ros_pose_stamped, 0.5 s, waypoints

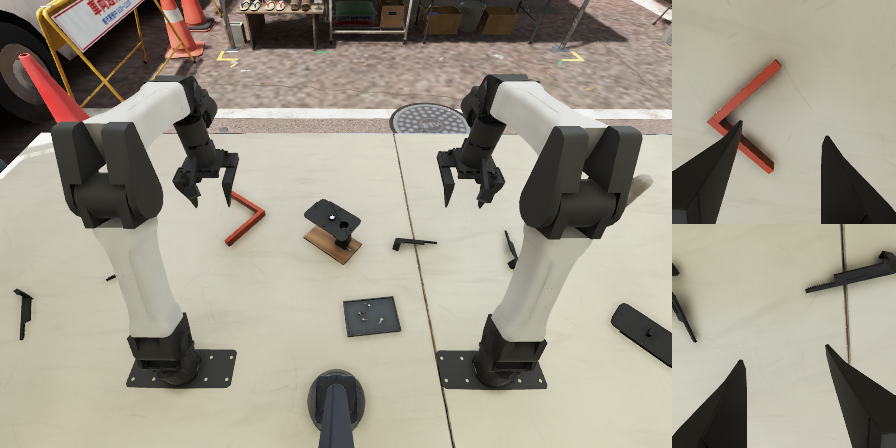R 389 -295 120, 1 0 -100, 2 100 0, 75. L 398 296 109, -4 0 -100, -4 100 0, 75. Camera -85 0 639, 62 0 -78, 0 -100 0
right_pose: {position: {x: 0.3894, y: -0.2945, z: 0.1197}, orientation: {x: 0.012, y: 1.000, z: 0.001, w: 0.004}}
right_gripper: {position: 0.0750}
left_pose: {position: {x: 0.3975, y: 0.2962, z: 0.1091}, orientation: {x: 0.019, y: -1.000, z: -0.001, w: 0.022}}
left_gripper: {position: 0.0750}

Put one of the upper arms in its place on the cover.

right_pose: {position: {x: 0.3392, y: -0.2647, z: 0.1497}, orientation: {x: 0.248, y: 0.968, z: 0.000, w: 0.018}}
right_gripper: {position: 0.0512}
